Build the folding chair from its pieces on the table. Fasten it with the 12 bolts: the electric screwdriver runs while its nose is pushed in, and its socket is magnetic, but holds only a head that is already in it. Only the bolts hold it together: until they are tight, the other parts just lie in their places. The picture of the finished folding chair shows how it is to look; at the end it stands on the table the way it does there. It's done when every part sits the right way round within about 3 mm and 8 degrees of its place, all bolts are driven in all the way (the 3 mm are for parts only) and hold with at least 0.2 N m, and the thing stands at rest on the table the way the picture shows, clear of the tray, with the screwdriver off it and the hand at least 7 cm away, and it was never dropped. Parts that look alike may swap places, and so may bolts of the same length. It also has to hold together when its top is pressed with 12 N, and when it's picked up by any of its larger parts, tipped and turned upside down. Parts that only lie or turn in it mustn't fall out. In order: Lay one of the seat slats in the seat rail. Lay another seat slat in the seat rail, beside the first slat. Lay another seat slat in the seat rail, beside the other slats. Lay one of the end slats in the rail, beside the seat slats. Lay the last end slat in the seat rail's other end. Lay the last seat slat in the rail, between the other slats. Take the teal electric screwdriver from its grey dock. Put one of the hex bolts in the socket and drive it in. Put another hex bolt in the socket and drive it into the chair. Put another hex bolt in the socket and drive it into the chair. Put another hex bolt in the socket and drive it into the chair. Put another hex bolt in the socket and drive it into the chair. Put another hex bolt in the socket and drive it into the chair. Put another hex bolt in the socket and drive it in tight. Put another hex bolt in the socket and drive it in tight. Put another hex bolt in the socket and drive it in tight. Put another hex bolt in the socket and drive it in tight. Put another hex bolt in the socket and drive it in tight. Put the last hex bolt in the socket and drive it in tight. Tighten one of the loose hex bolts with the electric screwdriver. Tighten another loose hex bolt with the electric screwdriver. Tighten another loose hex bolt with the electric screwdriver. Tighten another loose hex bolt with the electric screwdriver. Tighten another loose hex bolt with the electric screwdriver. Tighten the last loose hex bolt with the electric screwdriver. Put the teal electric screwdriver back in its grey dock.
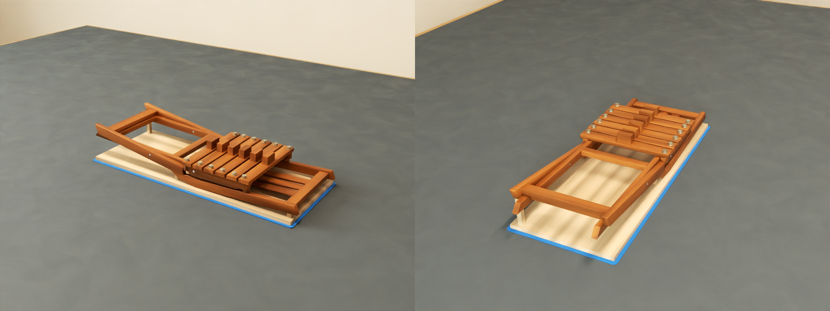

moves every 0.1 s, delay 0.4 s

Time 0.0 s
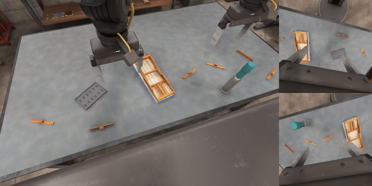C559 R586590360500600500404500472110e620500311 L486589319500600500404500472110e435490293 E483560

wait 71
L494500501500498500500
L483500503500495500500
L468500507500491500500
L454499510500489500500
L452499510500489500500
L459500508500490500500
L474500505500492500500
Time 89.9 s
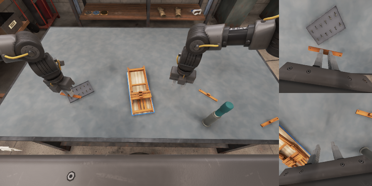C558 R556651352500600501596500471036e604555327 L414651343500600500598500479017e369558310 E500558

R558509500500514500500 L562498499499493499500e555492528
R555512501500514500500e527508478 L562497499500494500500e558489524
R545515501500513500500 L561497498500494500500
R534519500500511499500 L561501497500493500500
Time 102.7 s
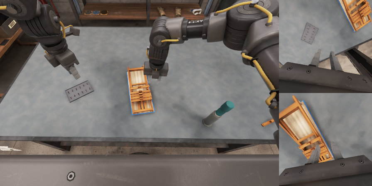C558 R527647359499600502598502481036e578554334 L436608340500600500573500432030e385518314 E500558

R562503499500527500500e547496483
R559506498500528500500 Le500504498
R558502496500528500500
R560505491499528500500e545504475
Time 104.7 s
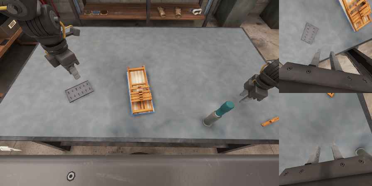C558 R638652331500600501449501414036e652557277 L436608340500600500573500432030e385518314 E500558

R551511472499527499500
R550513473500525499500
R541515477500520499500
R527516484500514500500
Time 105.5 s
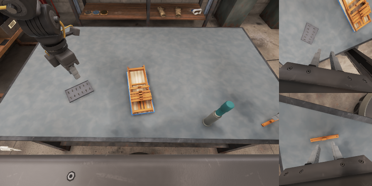C558 R674660310500600500407500464036e657560260 L436608340500600500573500432030e385518314 E500558

hold
hold
hold
hold
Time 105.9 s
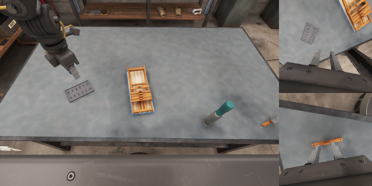C558 R675664310500600500406500466036e657561261 L436608340500600500573500432030e385518313 E500558

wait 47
R499502500
R498508499
R497513499
R498513499
R499509500
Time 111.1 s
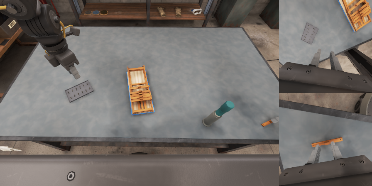C558 R675664310500600500406500466036e657561261 L436608340500600500573500432030e385518314 E500558

R500504500
R499501500500500500476
hold
hold
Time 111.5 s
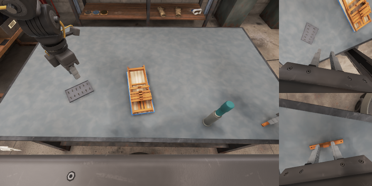C558 R674668309500600500406500466036e657563262 L436608340500600500573500432030e385518314 E500558

R500500500
hold
hold
R500497499501500500493
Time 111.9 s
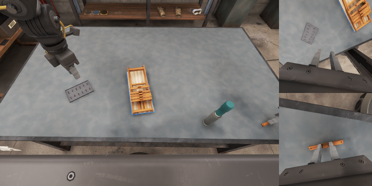C558 R674669309500600500406500465017e657563263 L436608340500600500573500432030e385518314 E500558

R500491499
R497482501500499500500
R491472505500497500500
R481468510500494500500
R467471518500487500500
R457478524499481500500
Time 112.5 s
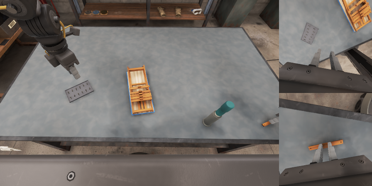C558 R674667309500600501406500465017e657562261 L436608340500600500573500432030e385518314 E500558

R451485528499476500500e494494524
R449490529499473500500
R447493530500472500500
R448495529500473500500
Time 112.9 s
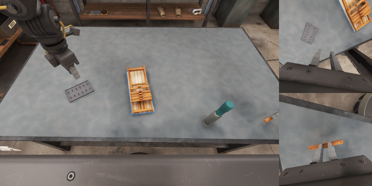C558 R665656314501600501411501454017e658559261 L436608340500600500573500432030e385518314 E500558

R448496529500473501500
R448496529500472501500e482497539
R448496527500472500500 Le499501499
R446496526500472500500e478496540
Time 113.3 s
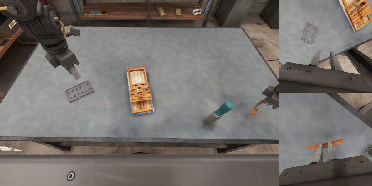C558 R648653324501600500429501429017e655558270 L436608340500600500573500432030e385518314 E500558

R446498523500473500500
R445495524500473500500
R444498520500472500500
R444499519500472501500
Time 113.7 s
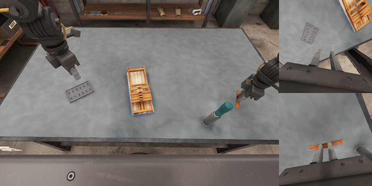C558 R625651337500600500465500406017e647558288 L436609340500600500573500432030e385519314 E500558

R444498518500473501500
R443497517500473501500e462496535
R441498514500472500500
R440499510500472500500
